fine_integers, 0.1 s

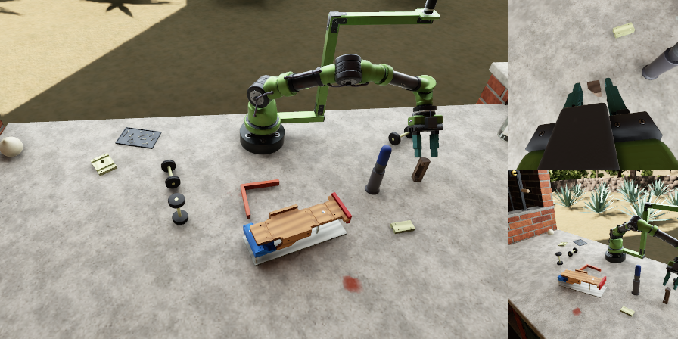R 234 514 873, 71 -1 -71, -1 -100 0, 43. Camera 1060 -115 1685, -70 6 -71, 7 100 1
23355,51361,87257,28971,-112,11978,4301

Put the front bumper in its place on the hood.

23321,51420,85523,28982,-114,11973,4301
